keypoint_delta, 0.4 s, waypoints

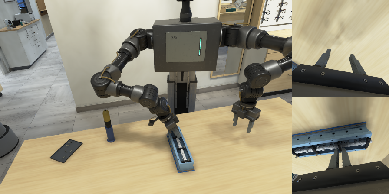R 122 671 742, 46 89 0, -15 7 99, 11. L 434 628 727, 0 100 0, 60 0 -80, 60. Base. Camera 744, -3 51 86, 100 7 0

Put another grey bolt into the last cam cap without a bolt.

R501490499498500502498500502 L500500500 B500500500
